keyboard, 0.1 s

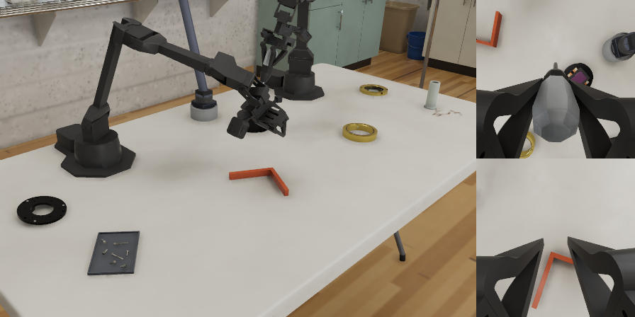R 122 569 1292, 46 82 33, 61 -2 -79, 30. L 105 459 1578, -28 95 -16, -43 2 90, 33. Camera 703, 1 45 89, 100 -2 0

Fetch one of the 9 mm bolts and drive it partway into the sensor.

R> a4 f3 s22 k1 e2 j1 L> a13 w10 e9 l4 x4
